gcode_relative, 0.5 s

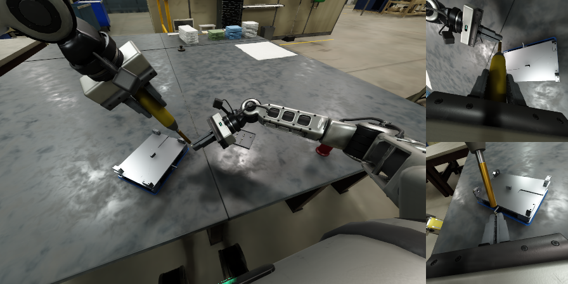R 444 -74 89, -1 89 -46, 100 1 -1, 2. L 444 14 258, 29 -36 -89, -18 89 -42, 34. Base. Head -18 47. Camera 116 -25 456, 65 -21 -73, -31 -95 0

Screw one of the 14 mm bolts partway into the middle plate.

T1 G91 G1 X0.2 Y5.3 Z10.8 A0.0 B0.0 C0.0 S5.2
T2 G91 G1 X0.0 Y0.0 Z0.0 A0.0 B0.0 C0.0 S0.0
